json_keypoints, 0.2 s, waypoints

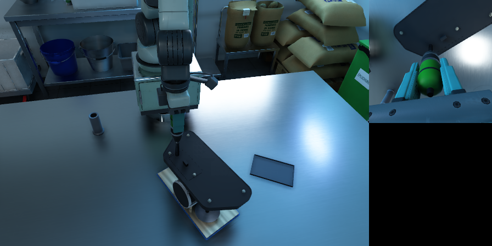R 389 -25 1036, -1 1 -100, 100 2 -1, 36. Camera 883 -114 1517, -70 16 -69, 20 98 2
{"arm": {"points": [389.2, -26.9, 1156.3, 360.8, -25.7, 1036.5, 416.4, -24.9, 1036.2]}}

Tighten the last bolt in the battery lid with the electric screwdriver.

{"arm": {"points": [388.5, -26.7, 1152.4, 365.6, -25.6, 1032.4, 411.4, -25.0, 1032.5]}}
